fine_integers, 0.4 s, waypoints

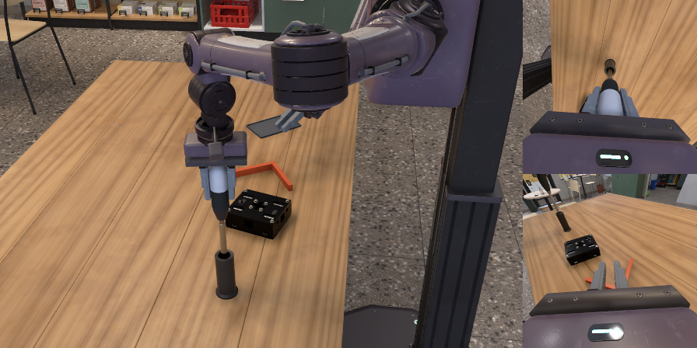R 342 -221 143, 56 72 -42, 79 -61 0, 14. L 395 275 256, 0 -2 -100, 99 17 0, 35. Base. Camera 144 1197 896, 15 -83 -53, -99 -17 -3
34185,-22083,14280,-20710,-10146,-13316,1427,39490,27466,25557,20117,23903,-239,3460,0,0,0

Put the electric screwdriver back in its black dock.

34186,-22098,14277,-20707,-10148,-13306,1427,39504,27326,20664,20120,23900,-225,0,5,-1,1
